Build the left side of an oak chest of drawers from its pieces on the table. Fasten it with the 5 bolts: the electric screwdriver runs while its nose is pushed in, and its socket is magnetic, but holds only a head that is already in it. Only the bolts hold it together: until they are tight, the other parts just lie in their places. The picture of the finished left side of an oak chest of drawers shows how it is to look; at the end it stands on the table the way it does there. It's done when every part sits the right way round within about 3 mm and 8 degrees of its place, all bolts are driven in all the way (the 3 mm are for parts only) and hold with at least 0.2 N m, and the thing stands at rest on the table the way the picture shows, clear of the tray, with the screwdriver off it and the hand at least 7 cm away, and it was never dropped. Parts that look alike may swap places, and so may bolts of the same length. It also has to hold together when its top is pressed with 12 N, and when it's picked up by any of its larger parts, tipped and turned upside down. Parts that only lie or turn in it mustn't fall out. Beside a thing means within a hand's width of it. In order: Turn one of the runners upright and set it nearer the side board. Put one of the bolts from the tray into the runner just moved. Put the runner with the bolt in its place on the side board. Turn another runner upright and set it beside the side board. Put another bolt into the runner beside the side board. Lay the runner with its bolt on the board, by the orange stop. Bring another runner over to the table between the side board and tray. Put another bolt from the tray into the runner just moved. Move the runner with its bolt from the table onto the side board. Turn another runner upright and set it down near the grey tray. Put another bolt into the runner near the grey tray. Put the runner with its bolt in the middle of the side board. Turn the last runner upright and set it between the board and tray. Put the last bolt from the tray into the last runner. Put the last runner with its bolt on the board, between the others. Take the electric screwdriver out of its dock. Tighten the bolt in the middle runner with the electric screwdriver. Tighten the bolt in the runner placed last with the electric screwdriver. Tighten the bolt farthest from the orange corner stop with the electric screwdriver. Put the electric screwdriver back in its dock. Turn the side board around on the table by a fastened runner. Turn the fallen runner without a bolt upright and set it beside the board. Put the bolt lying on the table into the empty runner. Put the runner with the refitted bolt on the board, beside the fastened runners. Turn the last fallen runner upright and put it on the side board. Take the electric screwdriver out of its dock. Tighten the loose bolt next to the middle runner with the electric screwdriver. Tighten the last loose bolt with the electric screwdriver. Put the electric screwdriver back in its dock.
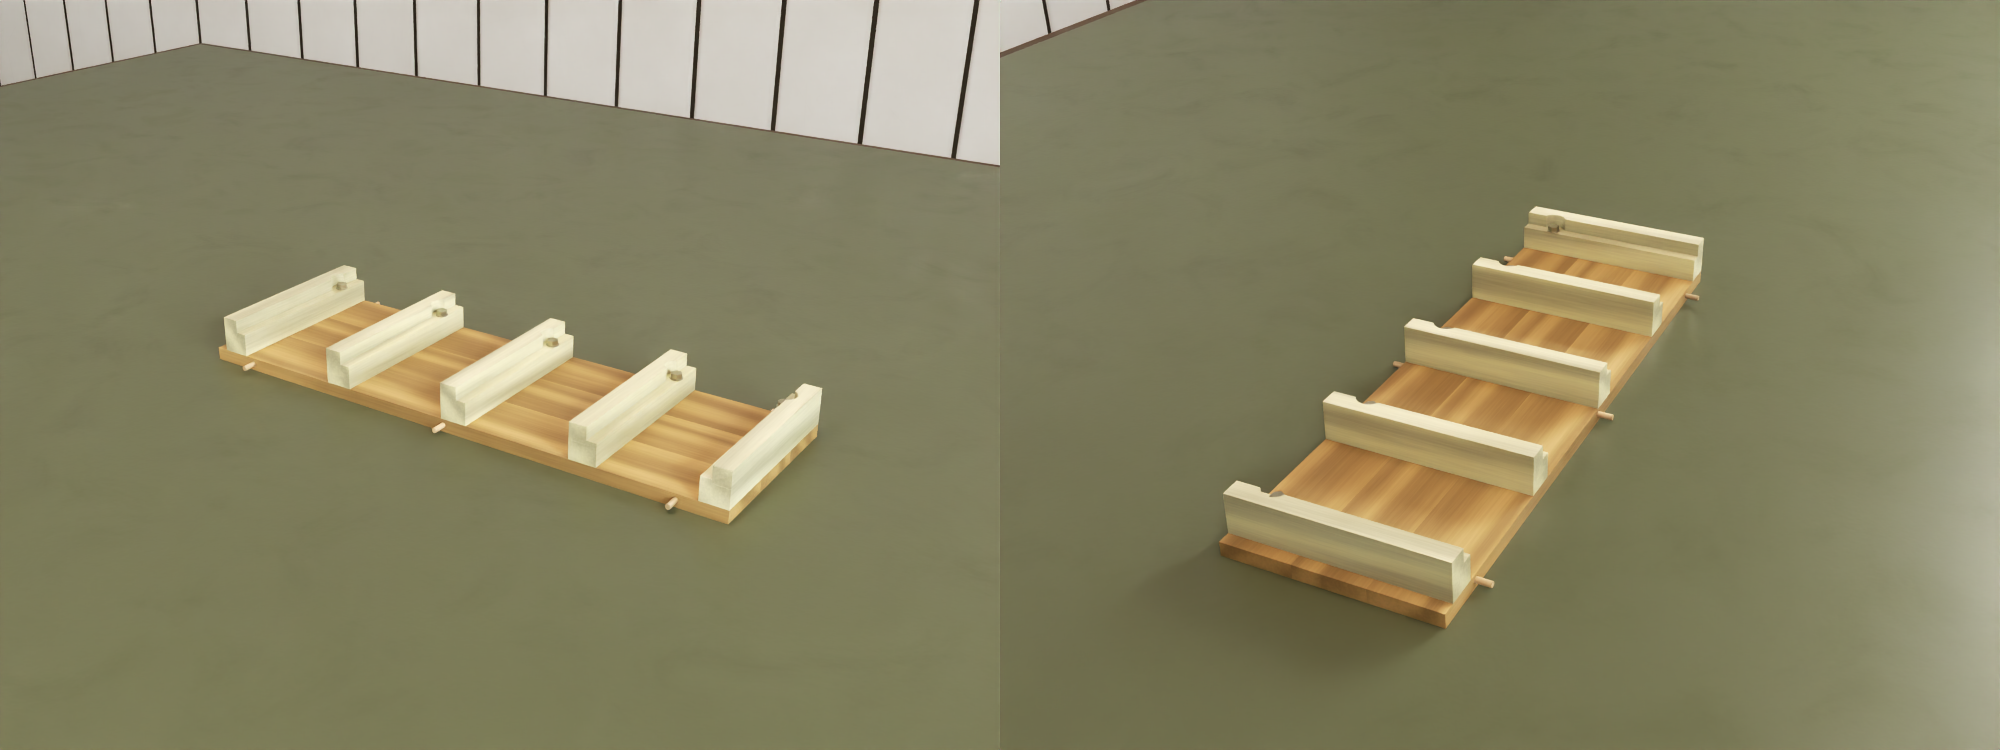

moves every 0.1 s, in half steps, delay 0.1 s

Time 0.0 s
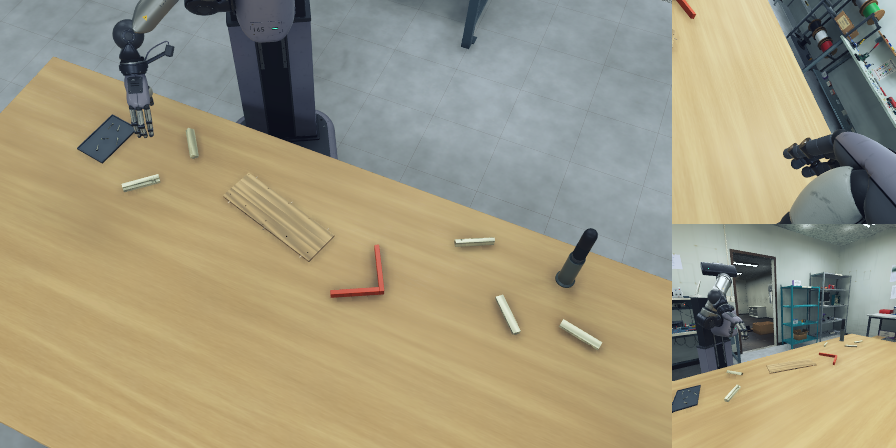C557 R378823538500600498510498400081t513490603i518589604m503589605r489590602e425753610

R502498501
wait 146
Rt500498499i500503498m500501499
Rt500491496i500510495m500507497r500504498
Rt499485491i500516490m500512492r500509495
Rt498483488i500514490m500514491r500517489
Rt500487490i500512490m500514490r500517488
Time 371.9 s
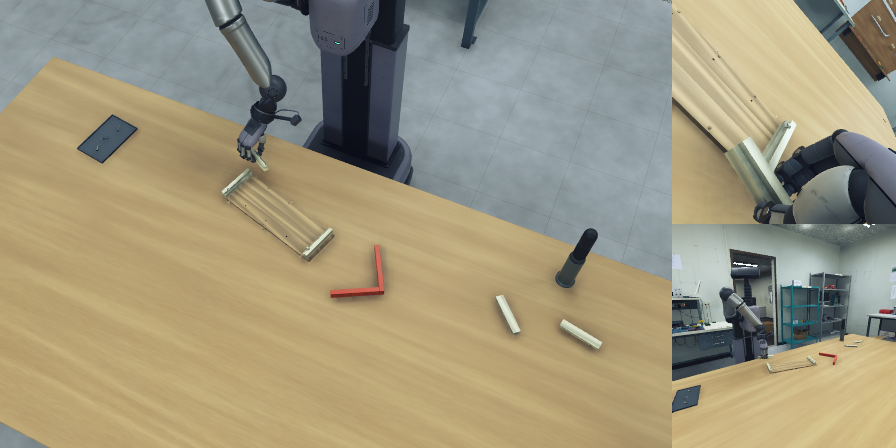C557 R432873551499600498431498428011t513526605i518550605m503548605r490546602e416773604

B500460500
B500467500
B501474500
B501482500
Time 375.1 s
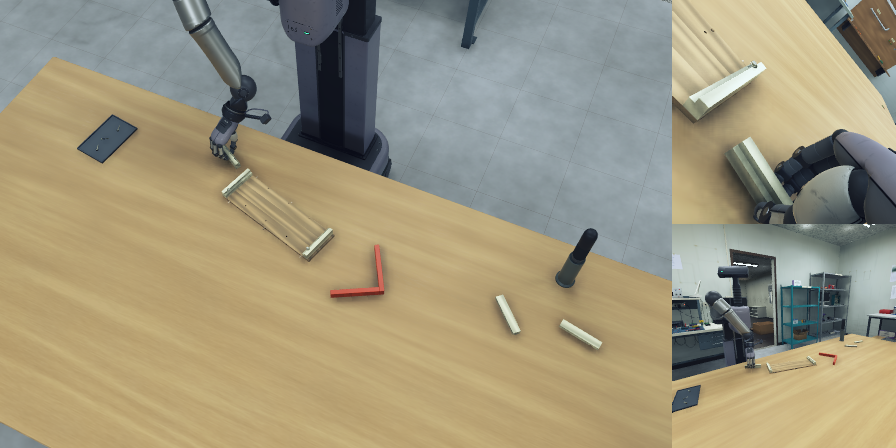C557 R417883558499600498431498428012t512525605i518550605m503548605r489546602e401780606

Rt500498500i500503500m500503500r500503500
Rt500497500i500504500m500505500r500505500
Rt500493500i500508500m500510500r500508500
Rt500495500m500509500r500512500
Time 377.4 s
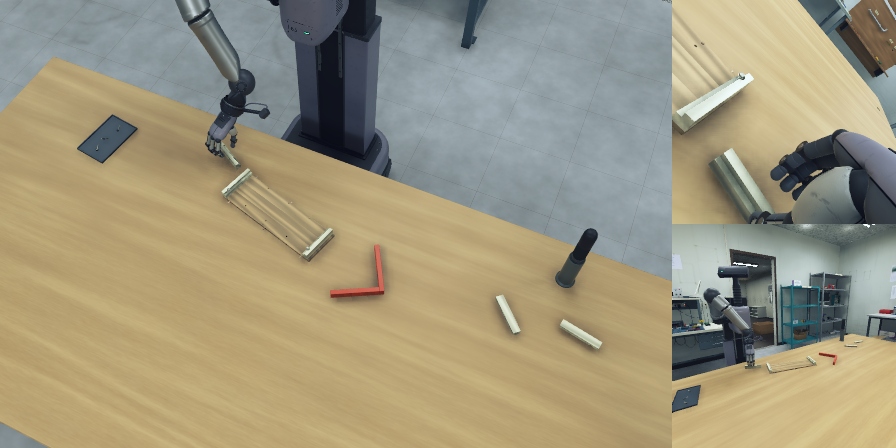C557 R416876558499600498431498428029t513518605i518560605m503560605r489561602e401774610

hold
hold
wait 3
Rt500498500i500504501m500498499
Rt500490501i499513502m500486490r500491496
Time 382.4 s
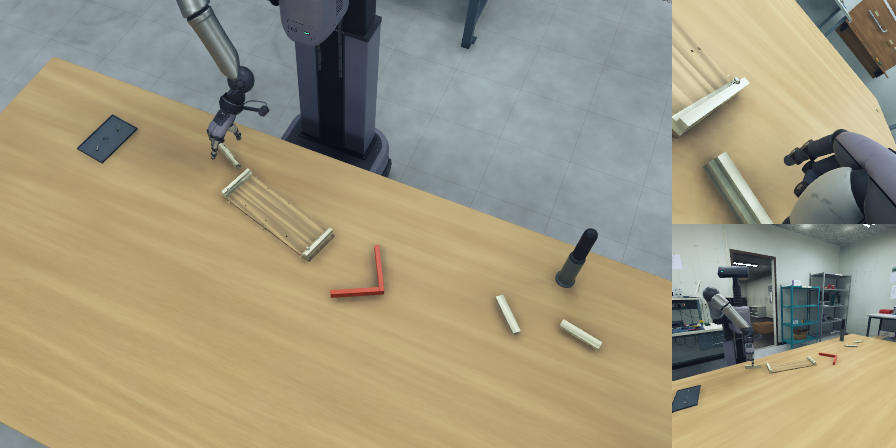C557 R415874558500600498432498427042t513502601i513576601m505537562r491534555e400773611

R440476513496492495500t500511488i500490488
R414480515495492494500t500511492i500490493
R392484521493490492500t501511496i501490497e429504589
R376492525492490491500t501510498i501491499
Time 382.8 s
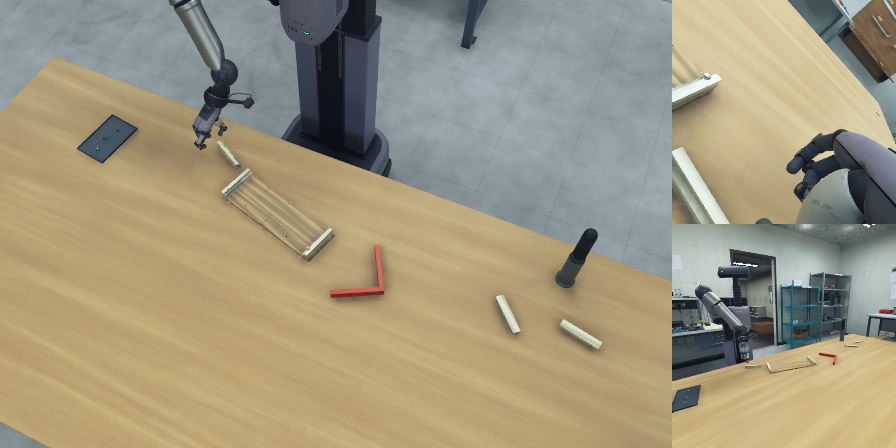C557 R400870560504600495435498424022t514516591i513563592m505537562r491534555e392771622

R370498530492488491500t501511500i501488500
R366504529493488492500i501490500
R364506528493488492500i501495500
R361508526493488492500t500504500i500496500
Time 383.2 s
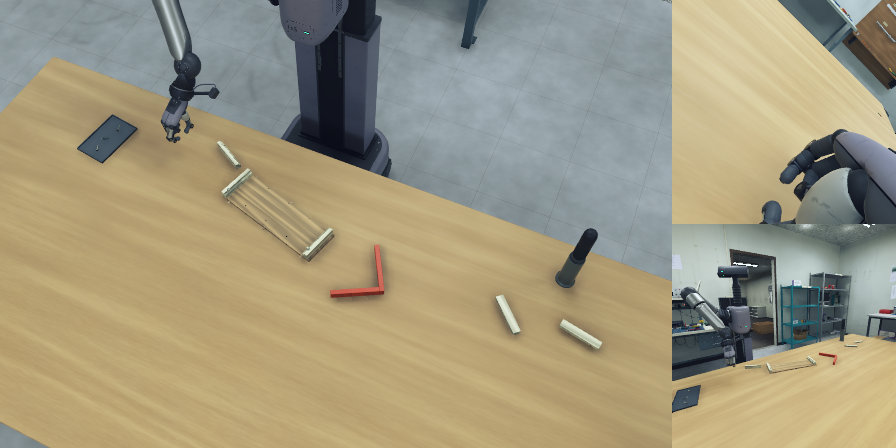C557 R381871564508599492440498420008t514524591i515553592m505537562r491534555e382774637

R360510527493488492500t500496499i501496499
R360512527493488492500t500502497i501490496m500500498r500500498
R361514529493488492500t501509495i503487493m500500497
R364516528494488491500t502514494i503487492r500500497
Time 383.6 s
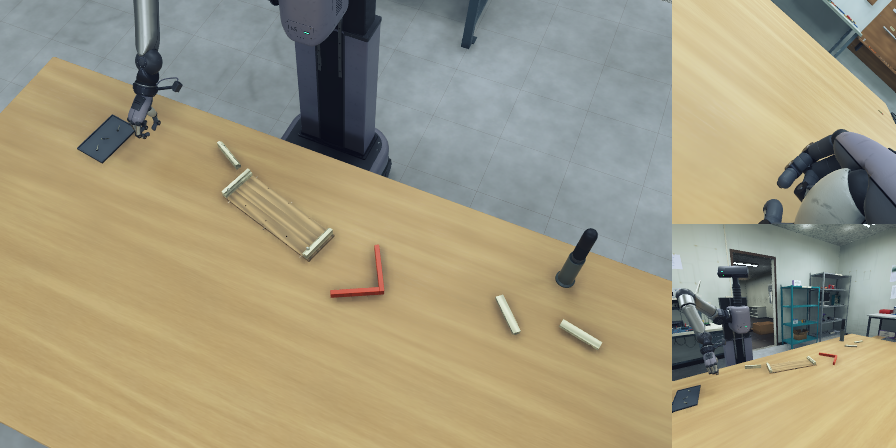C557 R358873568514598488445498416001t514527589i517545589m505537560r491534554e380776640

R368518529494490491500t500497502i498507503m501500500r500500499e493534460
R378518526496490492500t500496503m500500503r500500502
R390518520495490494500m500500502
R405520517495490494500m500500502
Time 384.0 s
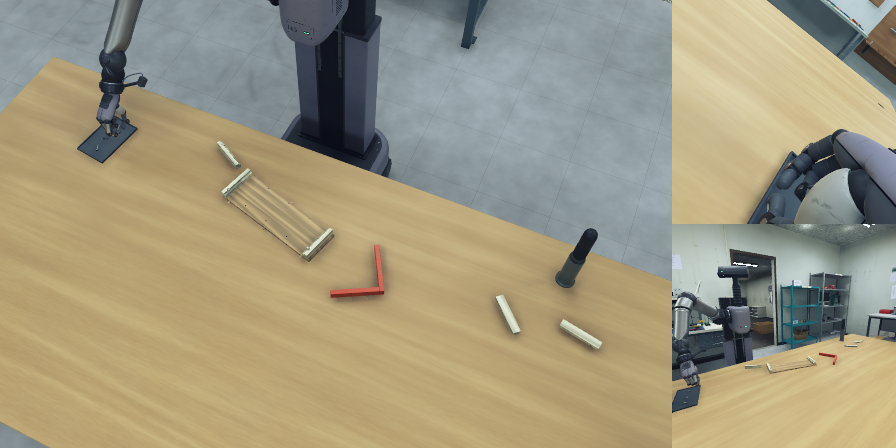C557 R337877572520597487450498413003t515527590i515550591m505536562r491533555e378782634

R419522515495492494500
R436522512496494495500
R454520508498494496500
R472514507
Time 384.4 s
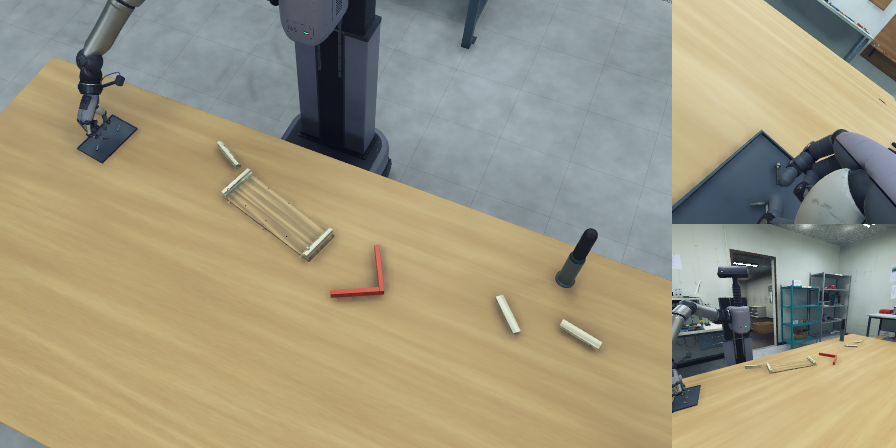C557 R325881574524596486455498411004t515527590i515551591m506536562r491534555e375793631

R486508505498498499500
R496502502
hold
hold
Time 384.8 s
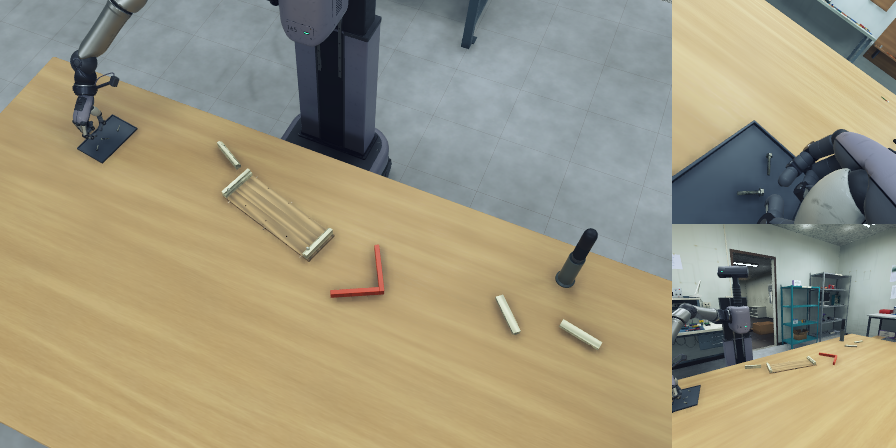C557 R324882574525596485455498411004t515527590i515551591m506536562r491534555e374796631

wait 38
R504498501t500499500i500501500
R511502496
R518508493i500501500
R519514492498500499500
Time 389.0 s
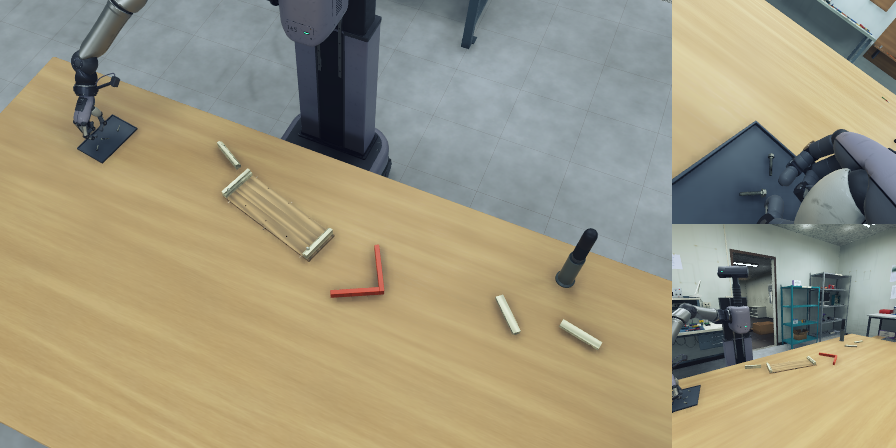C557 R325883574525596485455498411005t515527590i515552592m506536562r491534555e374796631

R516518492
R512518494
R507516498
hold
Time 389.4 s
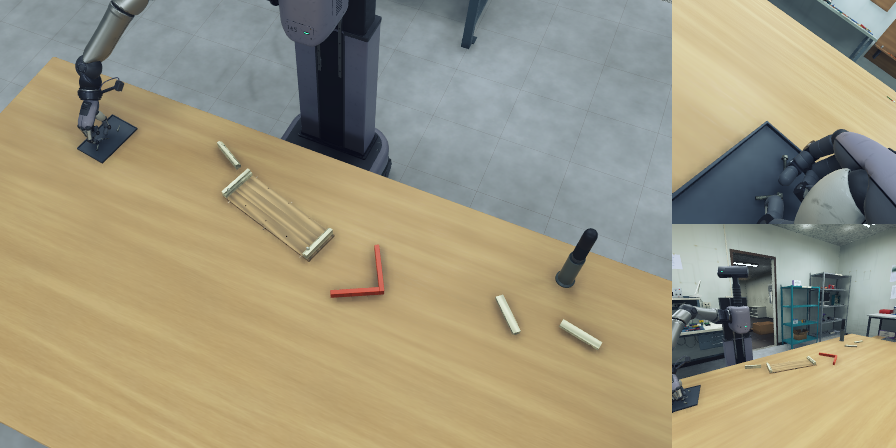C557 R327886573525596485455498411006t515526590i515553592m506536562r491534555e374798631

hold
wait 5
R502500501
R501504498
R503504500
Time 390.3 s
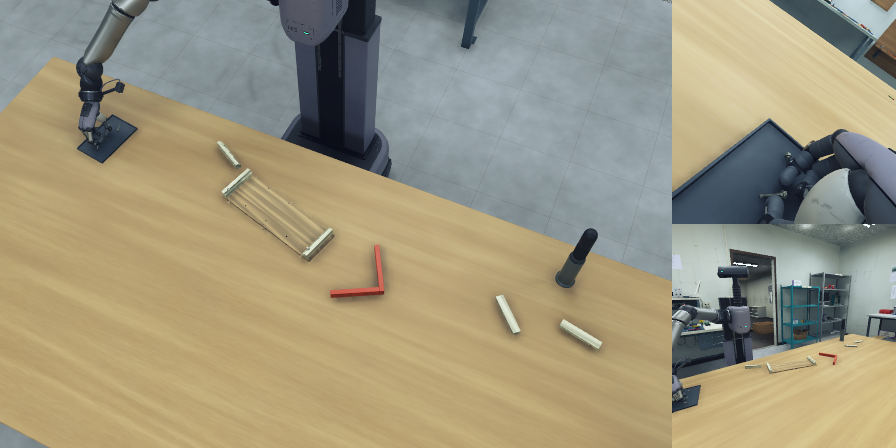C557 R327886573525596485455498411006t515526590i515553592m506536562r491534555e374798631

R503504500
R502504501
hold
R502498501i500501500
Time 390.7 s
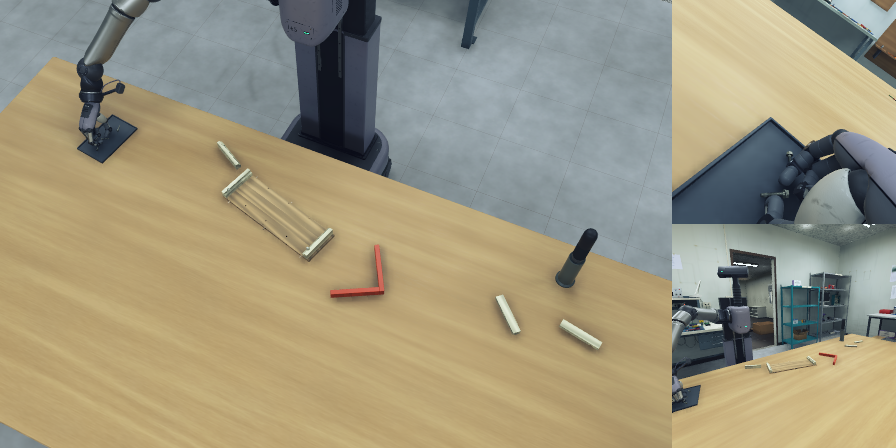C557 R327887573525595484455497411005t515526590i515552591m506536562r491534555e374799630

hold
hold
hold
hold
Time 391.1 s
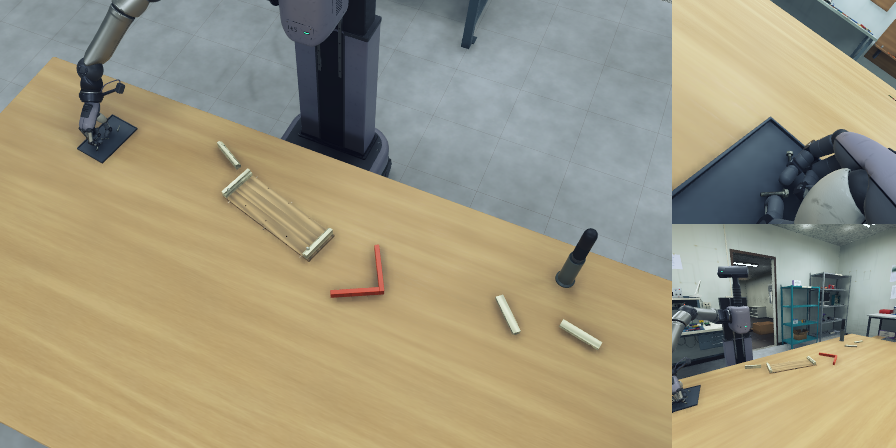C557 R327887573525596485455498411006t515526590i515553591m506536562r491534555e374799631

Ri499500501
hold
Rt499504500i500495500
Rt500504500
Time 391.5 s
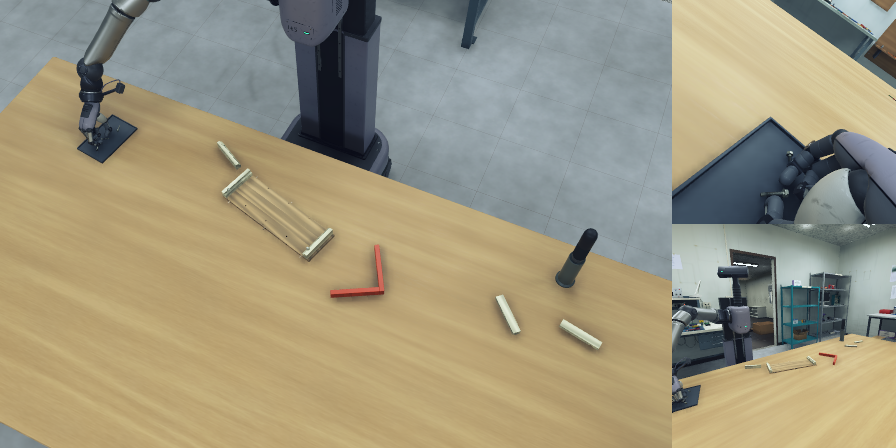C557 R327887573525596485455498411006t515526590i515553592m506536562r491534555e374799631

Ri501495500
Rt500502500i500495500
Rt500502500i501495500
Rt500503500i501495499
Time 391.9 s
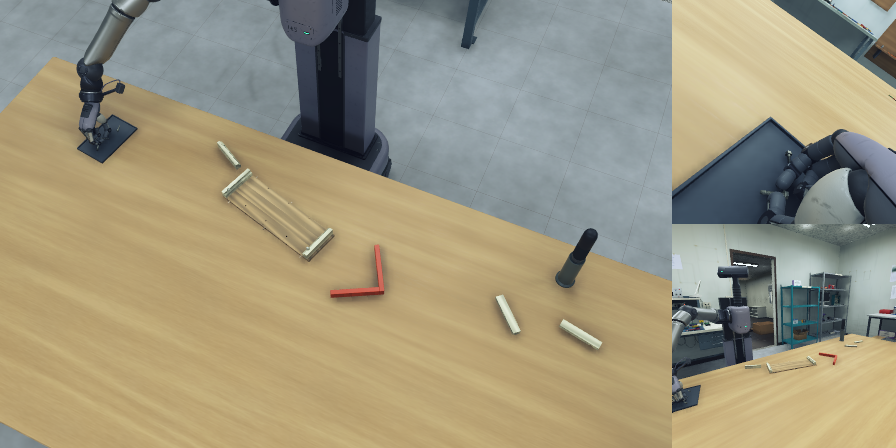C557 R327887573525596485455498411000t515530590i515547592m506536562r491534555e374799631

Rt500503500
Rt500504500i500498500
Rt500500499i500499500
Rm500500498r500500499
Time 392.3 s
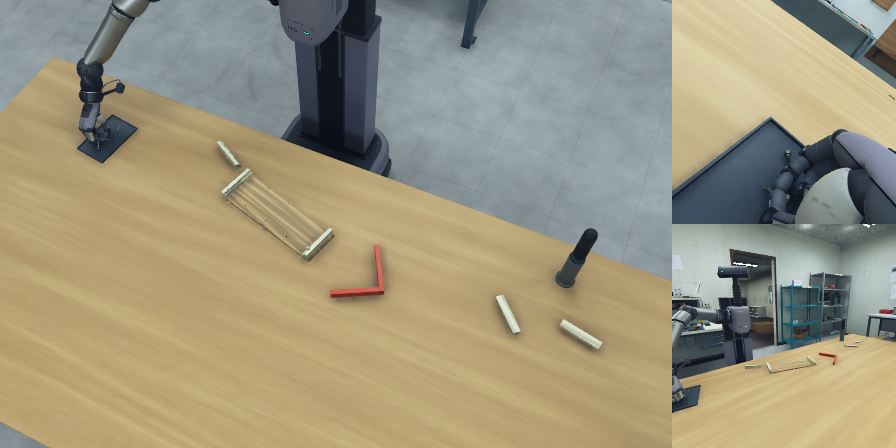C557 R327887573525596485455498411000t514532591i516544592m506536562r491534555e374799631

Ri500499499r500501498
Rt500501500i500498499m500500498
Rm500500498r500500498
Rr500500499
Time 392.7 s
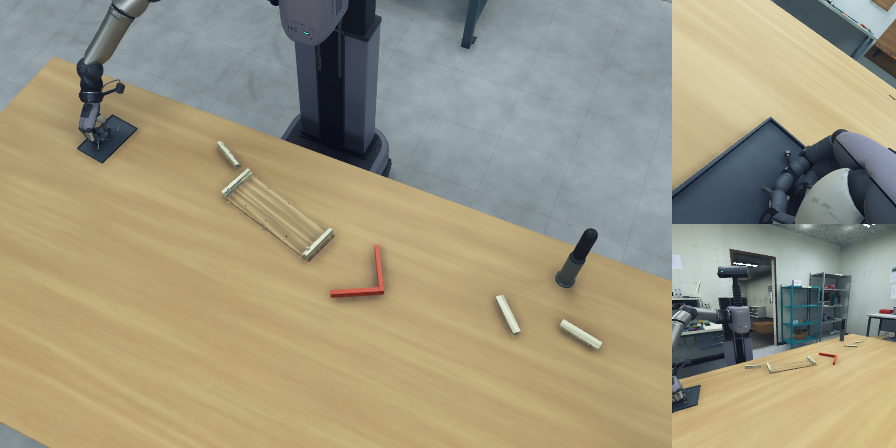C557 R327887573525596485455498411000t514532590i516543591m506537560r491534553e374799630

hold
hold
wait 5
R502492501
R502480501
